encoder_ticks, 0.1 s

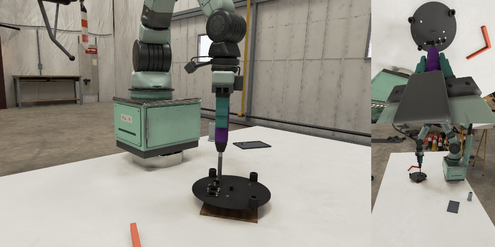R joints 18 24 15 128 -13 30 -31, 368 -67 972, 0 -1 -100, 61 -80 1, 34. Camera 806 -572 1091, -74 65 -19, 66 75 2
2258,2323,2218,3499,1904,2384,1695,34

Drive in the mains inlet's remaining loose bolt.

2261,2321,2219,3504,1905,2382,1693,0
